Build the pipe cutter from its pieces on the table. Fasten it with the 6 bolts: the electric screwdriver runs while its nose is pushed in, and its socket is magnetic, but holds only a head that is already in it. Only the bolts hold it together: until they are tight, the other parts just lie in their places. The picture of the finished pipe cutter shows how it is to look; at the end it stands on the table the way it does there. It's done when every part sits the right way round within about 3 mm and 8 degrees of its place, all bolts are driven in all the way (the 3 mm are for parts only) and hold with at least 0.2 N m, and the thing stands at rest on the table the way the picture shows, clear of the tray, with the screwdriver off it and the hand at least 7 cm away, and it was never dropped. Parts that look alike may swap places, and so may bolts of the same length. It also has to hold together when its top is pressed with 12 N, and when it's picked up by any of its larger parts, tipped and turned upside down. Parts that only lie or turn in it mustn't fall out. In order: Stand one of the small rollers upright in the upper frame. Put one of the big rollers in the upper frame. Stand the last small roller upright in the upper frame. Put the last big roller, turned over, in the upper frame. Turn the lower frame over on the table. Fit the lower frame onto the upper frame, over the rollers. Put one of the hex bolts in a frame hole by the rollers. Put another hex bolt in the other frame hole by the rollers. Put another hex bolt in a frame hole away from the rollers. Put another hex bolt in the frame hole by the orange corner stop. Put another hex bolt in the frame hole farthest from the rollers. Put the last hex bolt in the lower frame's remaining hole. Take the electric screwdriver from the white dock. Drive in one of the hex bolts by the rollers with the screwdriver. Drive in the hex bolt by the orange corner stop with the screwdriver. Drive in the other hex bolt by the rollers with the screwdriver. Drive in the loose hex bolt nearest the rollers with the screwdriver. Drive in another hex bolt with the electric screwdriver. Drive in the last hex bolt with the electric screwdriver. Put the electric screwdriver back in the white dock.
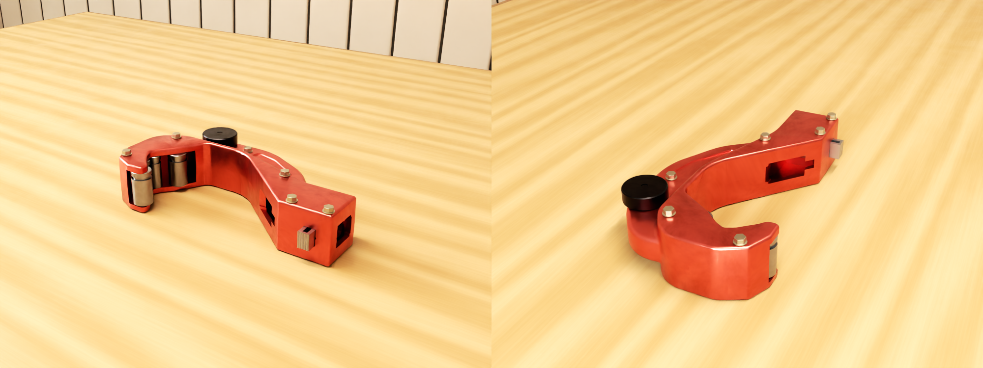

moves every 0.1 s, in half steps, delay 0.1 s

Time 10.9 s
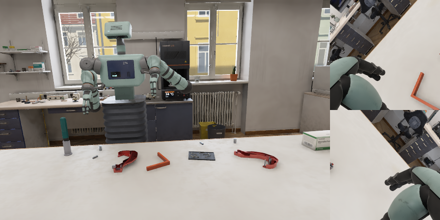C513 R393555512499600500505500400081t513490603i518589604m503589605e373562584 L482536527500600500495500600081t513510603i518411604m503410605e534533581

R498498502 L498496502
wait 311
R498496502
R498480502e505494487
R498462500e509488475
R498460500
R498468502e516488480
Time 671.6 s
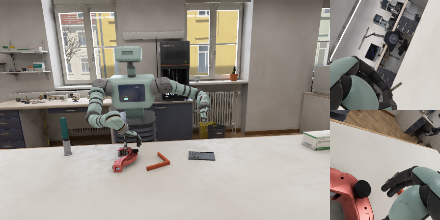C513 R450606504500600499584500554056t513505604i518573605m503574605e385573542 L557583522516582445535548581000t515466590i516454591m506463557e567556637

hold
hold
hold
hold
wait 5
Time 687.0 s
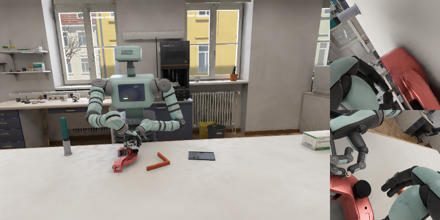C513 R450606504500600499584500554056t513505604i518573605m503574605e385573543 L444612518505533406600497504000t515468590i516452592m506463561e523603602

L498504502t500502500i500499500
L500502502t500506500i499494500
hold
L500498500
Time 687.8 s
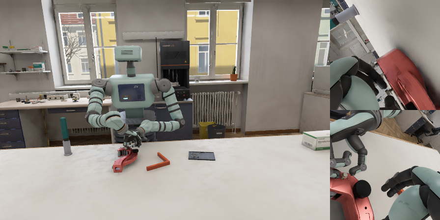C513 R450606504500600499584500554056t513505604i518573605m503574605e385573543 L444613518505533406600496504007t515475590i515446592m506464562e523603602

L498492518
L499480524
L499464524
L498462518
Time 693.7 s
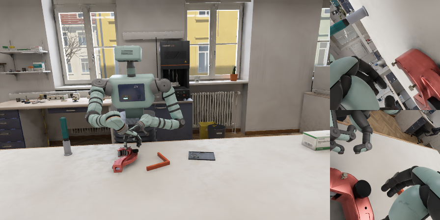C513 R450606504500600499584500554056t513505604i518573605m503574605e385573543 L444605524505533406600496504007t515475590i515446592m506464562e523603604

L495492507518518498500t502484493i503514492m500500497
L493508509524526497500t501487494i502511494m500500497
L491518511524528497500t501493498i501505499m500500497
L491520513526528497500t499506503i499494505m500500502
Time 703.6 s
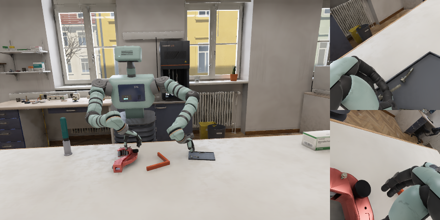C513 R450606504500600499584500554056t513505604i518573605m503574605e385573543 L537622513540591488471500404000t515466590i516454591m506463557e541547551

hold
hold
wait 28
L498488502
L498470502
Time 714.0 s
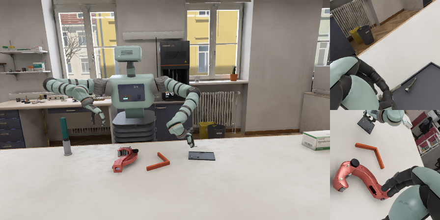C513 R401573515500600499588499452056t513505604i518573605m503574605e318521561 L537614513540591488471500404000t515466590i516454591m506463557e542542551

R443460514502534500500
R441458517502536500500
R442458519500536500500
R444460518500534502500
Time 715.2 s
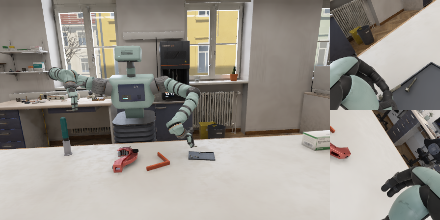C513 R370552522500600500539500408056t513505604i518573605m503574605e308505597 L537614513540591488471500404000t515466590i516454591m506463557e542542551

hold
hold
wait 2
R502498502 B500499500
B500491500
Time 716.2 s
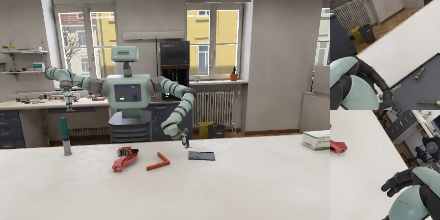C513 R359551522499600499538500408056t513505604i518573605m503574605e299505597 L526615513540591488471500404000t515466590i516454591m506463557e533542551

B500441500
B500441500
L504500502 B499446500
B499454499
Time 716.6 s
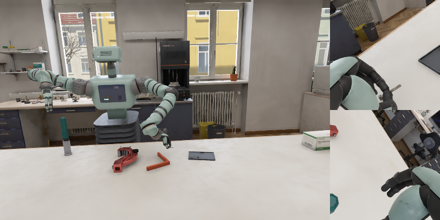C513 R332552520500600499539499408056t513505604i518573605m503574605e274505595 L499614511540591488471500404000t515466590i516454591m506463557e508542550

B500464499
B500478500
hold
hold
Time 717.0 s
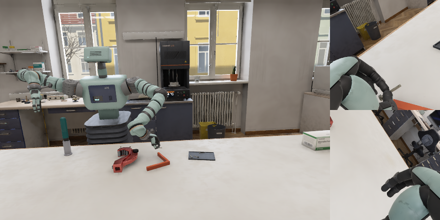C513 R318552520500600499539499408056t513505604i518573605m503574605e258505595 L486614511541591488471500404000t515466590i516454591m506463557e493542550

hold
hold
hold
hold
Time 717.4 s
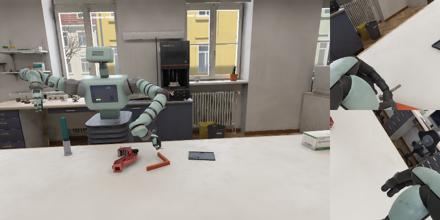C513 R320552520499600499539500408056t513505604i518573605m503574605e258505595 L487615511540591488471500404000t515466590i516454591m506463557e493542549

hold
hold
hold
hold
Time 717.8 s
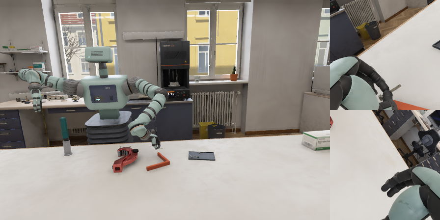C513 R320552520499600499539500408056t513505604i518573605m503574605e258505595 L487614511540591488471500404000t515466590i516454591m506463557e492542549

hold
hold
hold
hold
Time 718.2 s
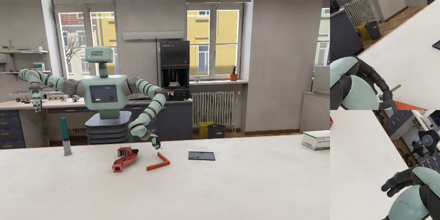C513 R320552520500600499539500408056t513505604i518573605m503574605e258505595 L487614511540591488471500404000t515466590i516454591m506463557e493542549

hold
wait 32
L500492502
L502474502
L498460498498500502500
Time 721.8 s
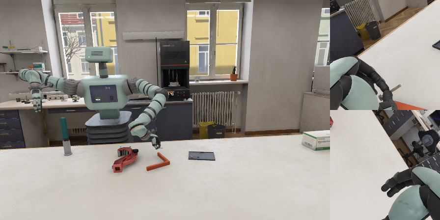C513 R320552520499600499539500408056t513505604i518573605m503574605e258505595 L487614511540591488471500404000t515466590i516454591m506463557e493541549

L479460496497498508500
L461466492496498517500
L449478490496496521500
L442490486495496525500
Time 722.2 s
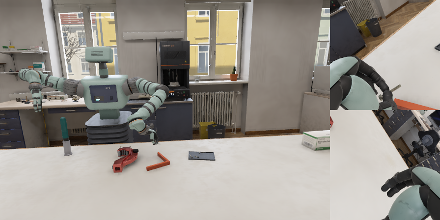C513 R320552520499600499539500408056t513505604i518573605m503574605e258505595 L482607510534593486472496404000t515466590i516454591m506463557e494536549

L442494484495496527500
L444494486495496525500
L444494488493494525500
L444496488493494527500
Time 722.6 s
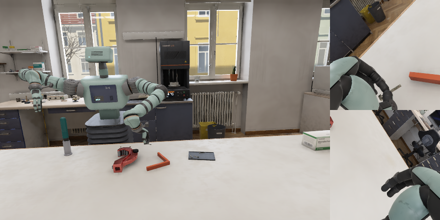C513 R320552520499600499539500408056t513505604i518573605m503574605e258505595 L469605506517597484476488404000t515466590i516454591m506463557e491537548

L448496488495494527500
L450496488495494525500
L452496487495492525500
L454496487495492527500
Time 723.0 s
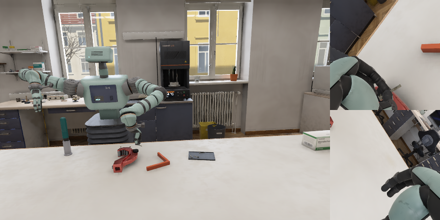C513 R320552520499600499539500408056t513505604i518573605m503574605e258505595 L457605503500598480484480403000t516466590i516454591m506463557e490539547

L454496489495492527500
L456496489495492525500
L460498488497492525500
L463498490497492525500
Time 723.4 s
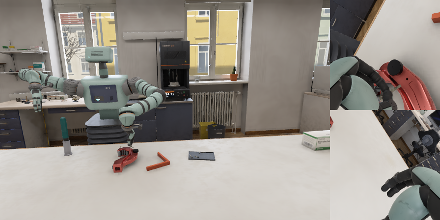C513 R320552520499600499539500408056t513505604i518573605m503574605e258505595 L446605500483596476495475403000t516466590i516454591m506463557e489543547

L467496490495490525500
L469496489495488525500
L471496489497490525500
L475498489497490525500
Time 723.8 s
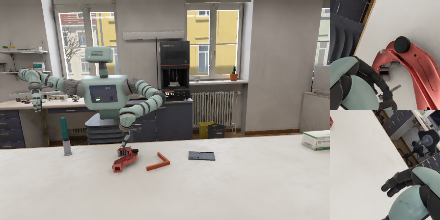C513 R320552520500600499539500408056t513505604i518573605m503574605e258505595 L437604497467590472507472404000t516466590i516454591m506463557e488547547

L475500489497488525500
L477500489497488525500
L481496488497488525500
L485496488497486523500
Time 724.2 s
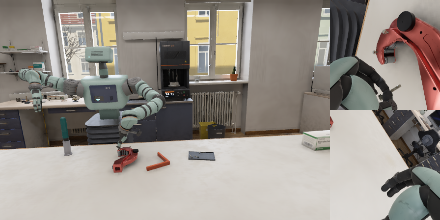C513 R320552520499600499539500408056t513505604i518573605m503574605e258505595 L431604493454583467520473406000t516466590i516454591m506463557e488552549

L485498488499486522500
L487498487499488522500
L490496487497486523500
L492494487497486523500
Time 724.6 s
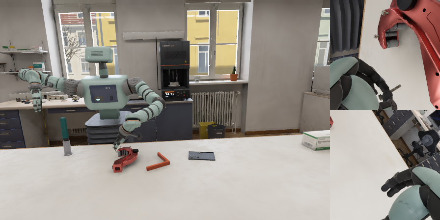C513 R320552520499600499539499408056t513505604i518573605m503574605e258505595 L427604490445574461533477409000t516466590i516454591m506463557e487556550

L497494488499486522500
L499494490499484522500
L501492488499484522500
L503490488499484522500
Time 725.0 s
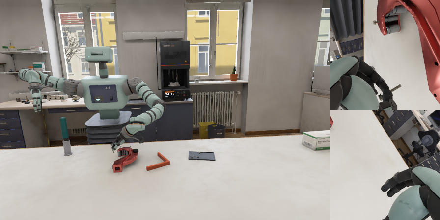C513 R320552520500600499539500408056t513505604i518573605m503574605e258505595 L426603486438563454547482413000t516466590i516454591m506463557e488561553

L507492489498484520500
L511494489500482520500
L513494490500482520500
L515494490500482520500e496530519
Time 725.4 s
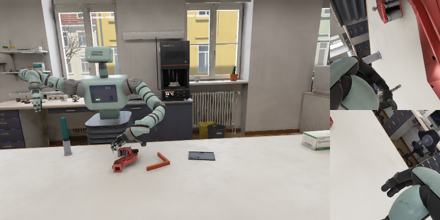C513 R320552520500600499539500408056t513505604i518573605m503574605e258505595 L427602483435553445560491420000t516466590i516454591m506463557e489566556

L517494488500482520500
L515500488500482518500e488536515
L513508490500484516500
L511514495499488512500e483530510
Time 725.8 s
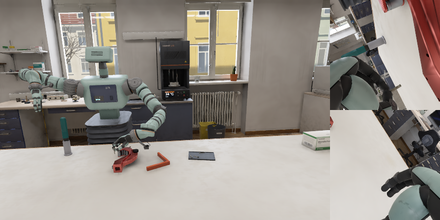C513 R320552520499600499539500408056t513505604i518573605m503574605e258505595 L430601480436544437570501429000t516466590i516455591m506463557e488572560

L508516497499494506500
L502516502
L500508504
hold
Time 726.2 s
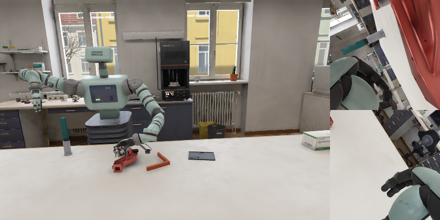C513 R320552520499600499539500408056t513505604i518573605m503574605e258505595 L432605479437540434574505433000t516466590i516455591m506463557e486576562

L500498502
hold
hold
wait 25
R500492502
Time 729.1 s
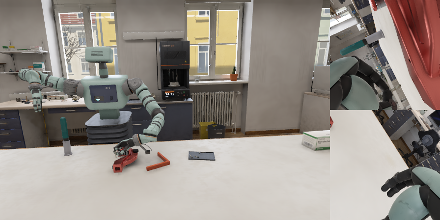C513 R320552520499600499539500408056t513505604i518573605m503574605e258505595 L432605479437540434574505433000t516466590i516455591m506463557e485577562

R500480502
R498470502
R498470504
R500478504
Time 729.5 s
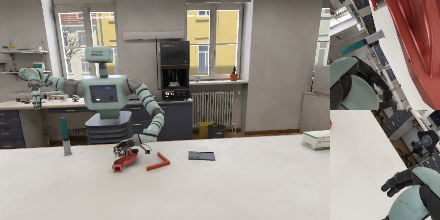C513 R319548520500600499539499408056t513505604i518573605m503574605e258504595 L432605479437540434574505433000t516466590i516455591m506463557e485577562

R500488504
hold
hold
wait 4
R504496498
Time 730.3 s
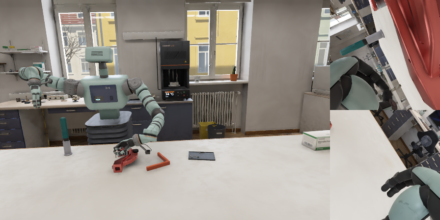C513 R319546520499600499539500408056t513505604i518573605m503574605e258504596 L432605479437540434574505433000t516466590i516455591m506463557e485577562

R510492485498496498500
R520486466496494496500
R534480446493492495500
R548476428491488491500
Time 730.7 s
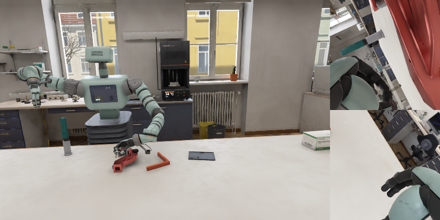C513 R322544515501600497541497409056t513505604i518573605m503574605e259505591 L432605479437540434574504433000t516466590i516455591m506463557e485577562

R563474414489484489500
R580472406488484487500
R598472402488484485500
R616476404488484483500
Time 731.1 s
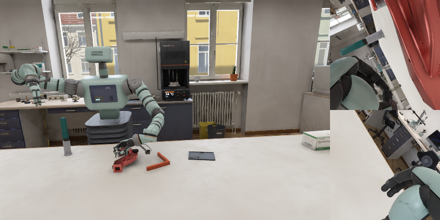C513 R338539495510599492551488415056t513505604i518573605m503574605e264509570 L432605479437540434574504433000t516466590i516455591m506463557e485577562

R631484409490484483500
R642492420494484483500e602544390
R649500433496484482500
R651508449498486484500e620548418
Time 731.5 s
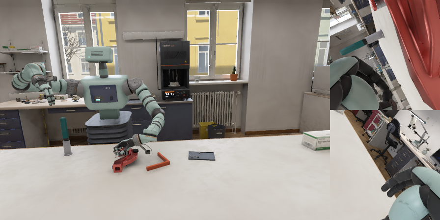C513 R367537475524597491559478422056t513505604i518573605m503574605e283516544 L432606479437540434574504433000t516466590i516455591m506463557e486577562

R649516465500488486500 Le492504497
R641522480501490488500e620540454
R626522494501490492500
R607528504503492494500e596534479
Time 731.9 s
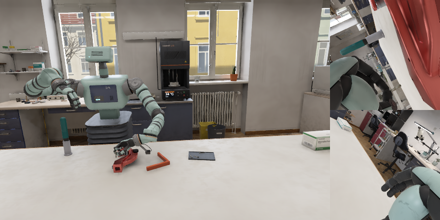C513 R399541468533594496564475428056t513505604i518573605m503574605e309524530 L432605479437540434574505433000t516466590i516455591m506463557e485577563

R587526508503494494500
R563518509502496496500
R535508508500498498500
R513502507
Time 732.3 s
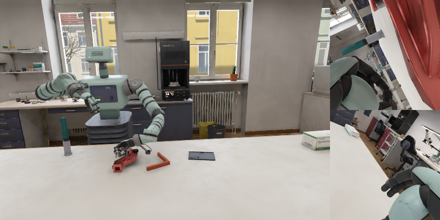C513 R416546469535594500567475430056t513505604i518573605m503574605e326529527 L432606479437540434574505433000t516466590i516455591m506463557e485577563

hold
hold
hold
hold
hold
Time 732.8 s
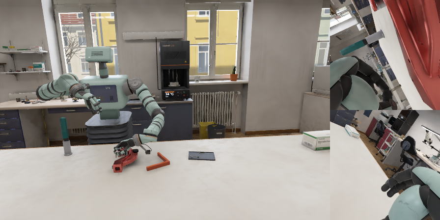C513 R417546469536593500567475430056t513505604i518573605m503574605e327529527 L432606479437540434574505433000t516466590i516455591m506463557e485577563

hold
R496508504
R496526502
R498542500
R500558500
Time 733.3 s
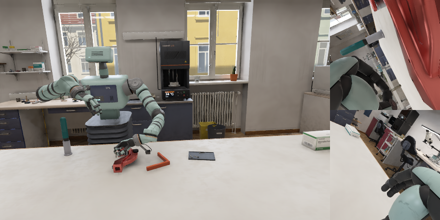C513 R417549470536593500567475430056t513505604i518573605m503574605e327531527 L432605479437540434574505433000t516466590i516455591m506463557e485577563

R500564504
R499566506
R495564507
R493562505
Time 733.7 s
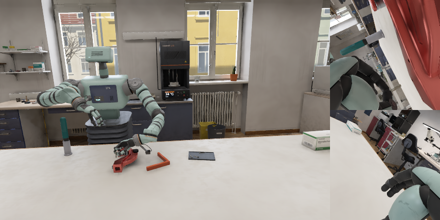C513 R418564469536593500567475430056t513505604i518573605m503574605e326540528 L432606479437540434574505433000t516466590i516455591m506463557e485577563

R494562503
R496562500 Lt500498499
R498562500
R498562504
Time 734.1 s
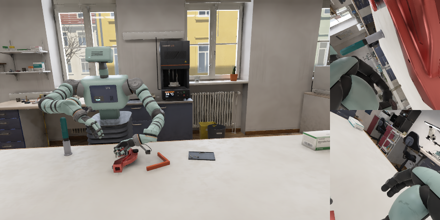C513 R417578469536593500567475430056t513505604i518573605m503574605e326548530 L432605479437540434574505433000t516466590i516455591m506463557e485577563

R498560504500500500500
R498560504
R498560504
R496562502
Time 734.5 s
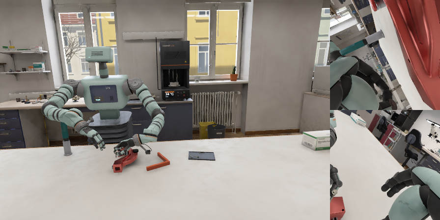C513 R417592470536593501567475430056t513505604i518573605m503574605e328556532 L432605479437540434574505433000t516466590i516455591m506463557e485577563

R496562502500500500500
R498496502
hold
hold
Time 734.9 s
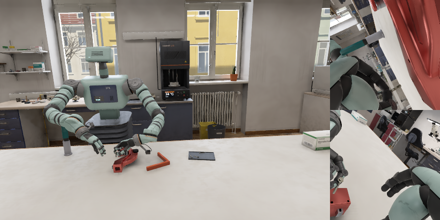C513 R417598470536593501567475430056t513505604i518573605m503574605e329559533 L432605479437540434574505433000t516466590i516455591m506463557e485577563

hold
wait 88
Re499484494
Re496460486
Re498446482
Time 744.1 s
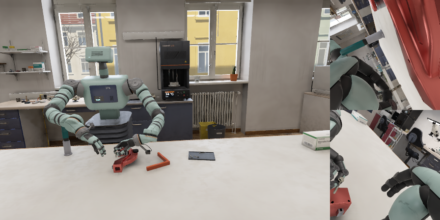C513 R417598470536593501567475430056t513505604i518573605m503574605e329557532 L432605479437540434574505433000t516466590i516455591m506463557e485577563

Re504444483
Re509448487
Re513450490
Re515456492
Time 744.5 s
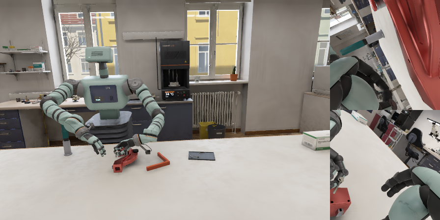C513 R417598469536593501567475430056t513505604i518573605m503574605e329545529 L432605479437540434574505433000t516466590i516455591m506463557e485577563

Re514472496
hold
hold
hold
